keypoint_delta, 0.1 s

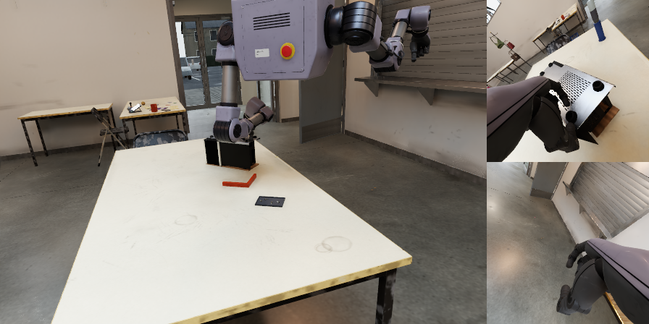R 803 97 1543, 0 100 1, 54 0 84, 20, tips 15 22 108, 23 71 109, 5 43 74, -11 40 66, -27 37 59. L -18 431 1562, 0 100 0, 65 0 -76, 19, tips 15 -23 108, 23 -69 110, 5 -44 74, -11 -40 66, -27 -37 59. Base. Camera 591, -2 33 94, 100 7 0

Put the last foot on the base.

R500500500498500496502500504t500500500i500500500m500500500r500500500l500500500 L495479496504500496498500503t500501500i500499500m500500500r500500500l500500500
